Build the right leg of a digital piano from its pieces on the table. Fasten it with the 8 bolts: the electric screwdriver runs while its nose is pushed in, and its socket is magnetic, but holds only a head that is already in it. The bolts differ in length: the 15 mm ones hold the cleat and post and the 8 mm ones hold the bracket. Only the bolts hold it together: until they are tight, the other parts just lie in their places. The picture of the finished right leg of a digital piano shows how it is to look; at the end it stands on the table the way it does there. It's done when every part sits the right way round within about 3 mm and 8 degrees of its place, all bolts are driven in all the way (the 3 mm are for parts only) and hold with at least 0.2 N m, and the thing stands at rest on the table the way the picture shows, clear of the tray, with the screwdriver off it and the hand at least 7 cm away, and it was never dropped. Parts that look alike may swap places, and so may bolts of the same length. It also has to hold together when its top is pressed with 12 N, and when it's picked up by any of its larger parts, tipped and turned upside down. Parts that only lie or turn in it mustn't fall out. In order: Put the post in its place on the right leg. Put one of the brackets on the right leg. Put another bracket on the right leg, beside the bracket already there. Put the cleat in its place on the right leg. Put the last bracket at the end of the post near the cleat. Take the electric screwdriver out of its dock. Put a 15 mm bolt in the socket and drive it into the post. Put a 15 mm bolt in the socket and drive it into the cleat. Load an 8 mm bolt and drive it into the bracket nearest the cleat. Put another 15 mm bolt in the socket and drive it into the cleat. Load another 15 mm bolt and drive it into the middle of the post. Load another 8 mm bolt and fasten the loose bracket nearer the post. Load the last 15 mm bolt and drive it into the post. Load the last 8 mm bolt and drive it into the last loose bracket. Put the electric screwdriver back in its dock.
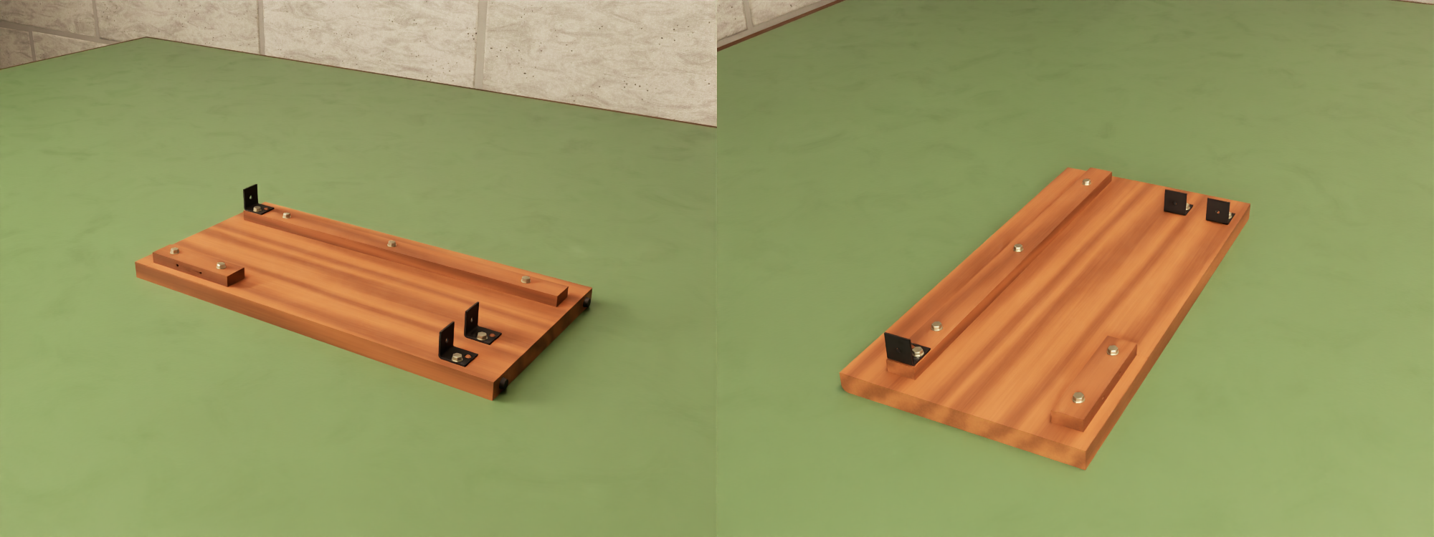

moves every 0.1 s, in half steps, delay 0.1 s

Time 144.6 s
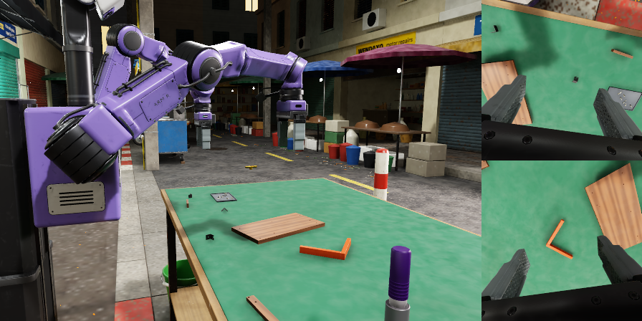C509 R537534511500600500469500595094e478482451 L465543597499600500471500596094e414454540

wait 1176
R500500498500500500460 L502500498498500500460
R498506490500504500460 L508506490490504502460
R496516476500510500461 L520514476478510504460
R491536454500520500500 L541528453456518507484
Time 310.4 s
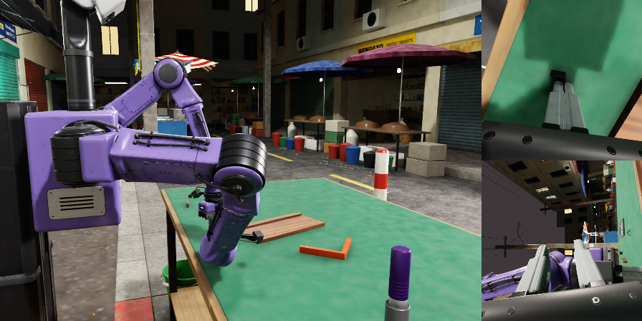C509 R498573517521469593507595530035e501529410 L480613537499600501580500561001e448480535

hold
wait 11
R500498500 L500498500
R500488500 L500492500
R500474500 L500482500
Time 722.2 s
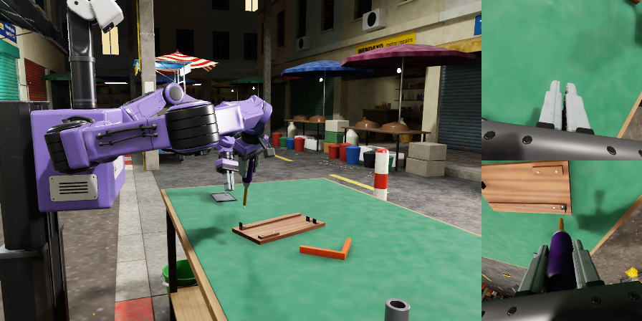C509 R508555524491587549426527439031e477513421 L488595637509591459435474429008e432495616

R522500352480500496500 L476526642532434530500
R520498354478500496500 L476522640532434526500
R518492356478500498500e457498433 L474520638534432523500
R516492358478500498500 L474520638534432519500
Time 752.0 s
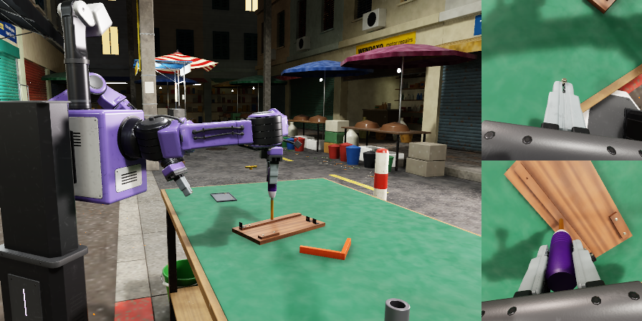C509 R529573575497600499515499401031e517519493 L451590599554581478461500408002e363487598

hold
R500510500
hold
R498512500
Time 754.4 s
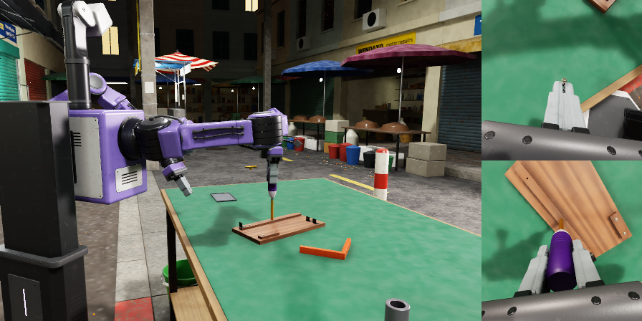C509 R529573575497600499515499401031e517519493 L451590599554581478461500408002e363487598

hold
hold
hold
hold
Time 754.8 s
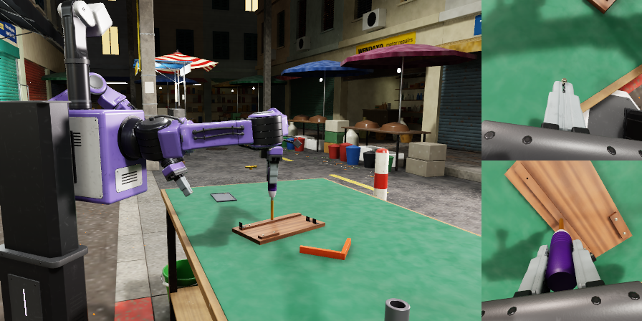C509 R529573575497600499515499401031e517519493 L451590599554581478461500408002e363487598

hold
hold
hold
hold
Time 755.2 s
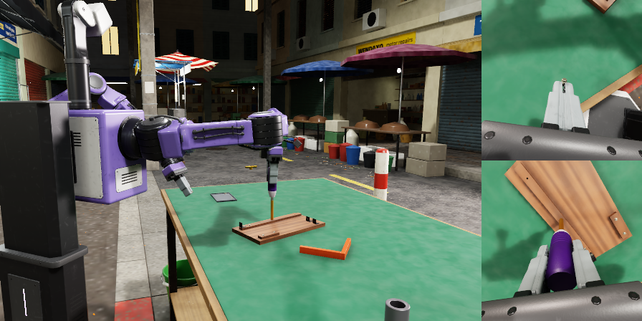C509 R529573575497600499515499401031e517519493 L451590599554581478461500408002e363487598

R504504498504500506500
R510504494506500510500
R522504488510500518500
R530508484514500526500
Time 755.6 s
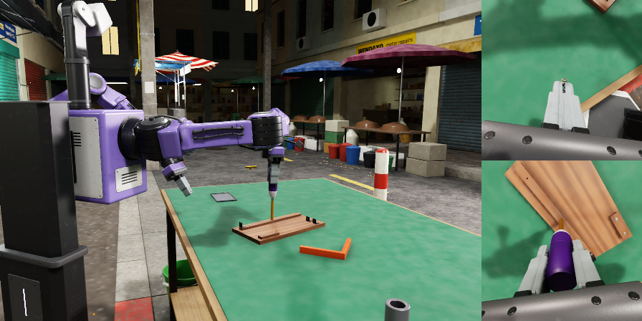C509 R530573574493600501515502401031e517520491 L451590599554581478461500408002e363487598

R540510479519500534500
R544512477519500538500
R548514477521500540500
R548516475521502538500
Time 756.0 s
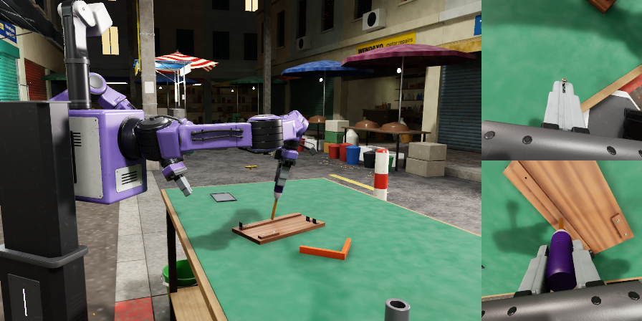C509 R537574571472595511513515402031e517522489 L451590599554581478461500408002e363487598

R544510477518502532500
R538500479516502526500
R528492486510500516500
R516484492506500508500
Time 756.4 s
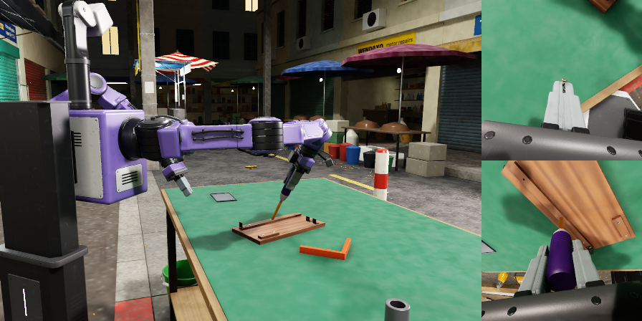C509 R544574568456588520509527404031e517523489 L452590599554581477461500408002e363487598

R506484496
hold
hold
hold
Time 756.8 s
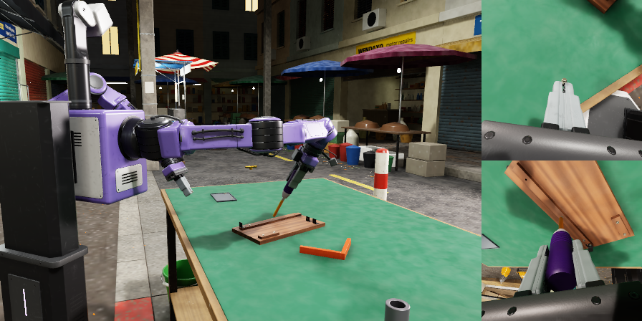C509 R545573567455587521509528404031e517522490 L451590599554581478461500408002e363487598

hold
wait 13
R500492500
R500484500
R490472502
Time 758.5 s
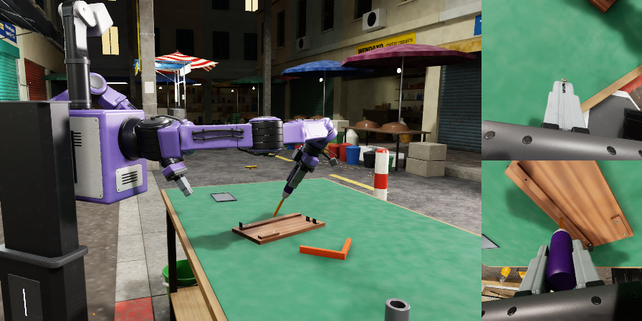C509 R545572567455587521509527404031e517522490 L452590599554581477461500408002e363487598

R476462508500500502500
R448456517502500504500
R420458527502498508500
R396464534504498510500
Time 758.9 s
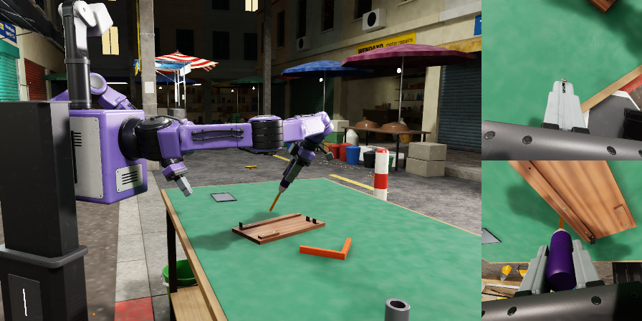C509 R538566569454586521508528404031e517521488 L452590599554581477461500408002e363487598

R381472540502498512500
R377476540504498512500
R377478538504498514500
R377476538504498514500e500506498
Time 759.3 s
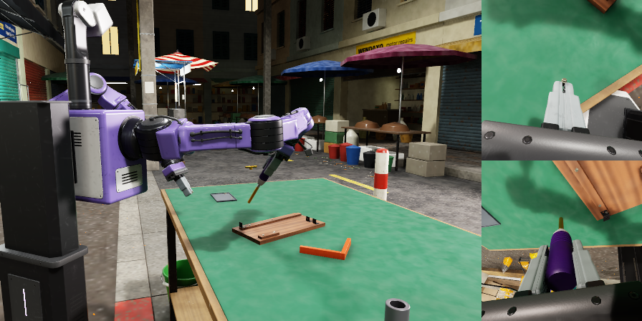C509 R519562576449583522508530405031e517521485 L451590599554581477461500408002e363487598

R377474540502498514500
R375476542502498512500
R377478544504500512500
R379480540504500512500
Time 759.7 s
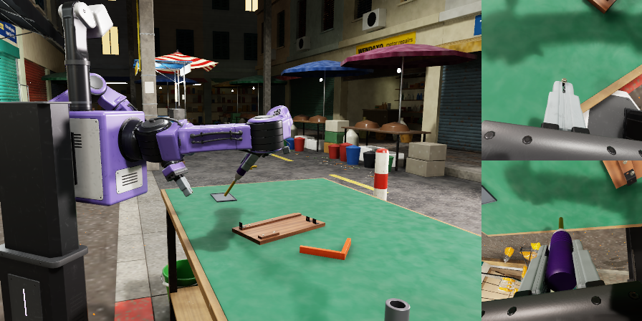C509 R501558581443579523507532405031e517522486 L452590599554581477461500408002e363487598

R387478536504500512500
R404478529502498510500
R430482521502498508500
R458488511
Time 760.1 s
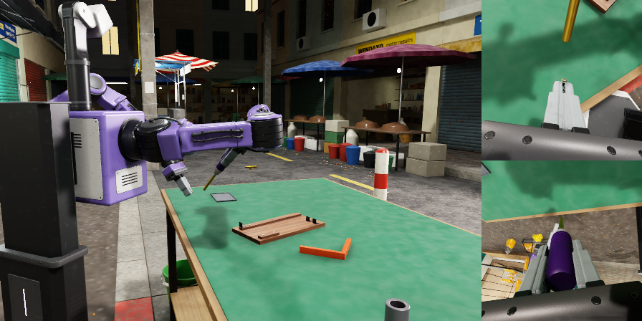C509 R482555587439575524505534406031e517520490 L451590599554581477461500408002e363487598

R480494504
hold
hold
hold
